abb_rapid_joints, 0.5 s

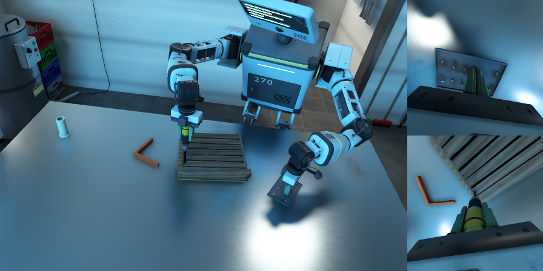R joints 127 30 -95 66 96 -92 35, 637 -241 186, 0 0 -100, 0 100 0, 32. L joints 93 30 -69 79 67 -93 -60, 584 196 15, 0 0 -100, 97 -25 0, 2. Torso joints 374. Base. Camera 1493 109 937, -74 -24 -63, -36 93 7
T_ROB_R: MoveAbsJ [126.8,30.4,-94.8,66.1,96.1,-91.6,35.2], vmax, fine, tool0;
T_ROB_R: g_MoveTo 32.2;
T_ROB_L: MoveAbsJ [93.4,29.7,-69.3,79.3,66.6,-92.6,-59.9], vmax, fine, tool0;
T_ROB_L: g_MoveTo 1.8;
Set_torso [374.3];
Set_base [0.0,0.0,0.0];

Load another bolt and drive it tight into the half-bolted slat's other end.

T_ROB_R: MoveAbsJ [126.2,30.3,-94.9,65.9,95.8,-91.2,35.1], vmax, fine, tool0;
T_ROB_R: g_MoveTo 14.6;
T_ROB_L: MoveAbsJ [93.4,29.6,-69.4,79.0,66.6,-92.4,-60.0], vmax, fine, tool0;
T_ROB_L: g_MoveTo 2.9;
Set_base [0.1,-0.2,0.0];
